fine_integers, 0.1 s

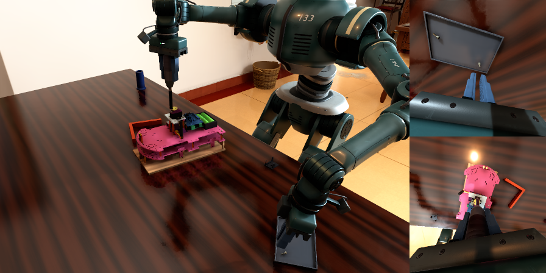R 520 -129 283, 0 0 -100, 34 -94 0, 31. L 568 402 51, 17 -19 -97, 76 66 0, 10. Base. Camera 1024 696 634, -53 -68 -51, -79 62 0
51996,-12873,28312,-30895,-5457,-45,3139,56759,40226,5129,12034,26379,-1574,997,0,0,0

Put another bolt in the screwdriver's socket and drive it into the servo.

50919,-10277,31133,-30907,-5471,-84,24,56747,40291,5255,12022,26374,-1571,998,-6,0,0
